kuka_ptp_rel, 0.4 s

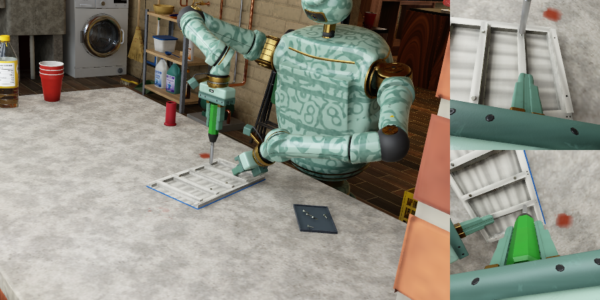R joints 127 31 -111 109 -100 90 -135, 484 -119 912, 0 0 -100, 0 -100 0, 31. L joints 84 35 -92 103 -89 43 -55, 474 -18 792, -6 -76 -64, -100 9 -1, 0. Torso joints 206. Base. Camera 1643 1023 1415, -69 -64 -34, -70 70 9

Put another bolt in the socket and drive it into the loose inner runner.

R: PTP_REL {A1 -0.56, A2 -0.13, A3 -0.20, A4 0.00, A5 -0.37, A6 -0.51, A7 0.40}
R: GRIP(20.7)
L: PTP_REL {A1 -0.12, A2 -0.01, A3 0.00, A4 -0.13, A5 0.06, A6 -0.02, A7 -0.20}
